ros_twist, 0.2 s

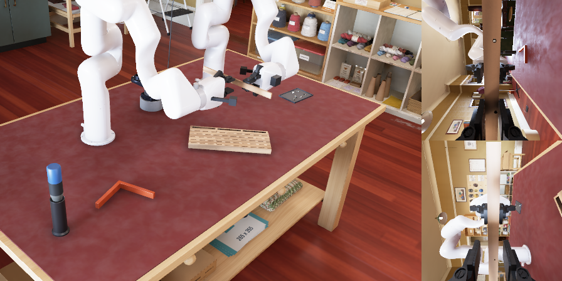R 431 -50 263, 1 100 0, 0 0 -100, 34. L 470 31 259, -1 -100 0, 0 0 -100, 20. Camera 1329 -1255 915, -53 68 -51, 76 65 8

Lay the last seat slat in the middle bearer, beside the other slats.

right_twist: {linear: {x: 0.000, y: 0.000, z: 0.000}, angular: {x: 0.00, y: 0.00, z: 0.00}}
right_gripper: {position: 0.034}
left_twist: {linear: {x: 0.003, y: -0.009, z: 0.001}, angular: {x: 0.00, y: 0.00, z: 0.00}}
left_gripper: {position: 0.015}
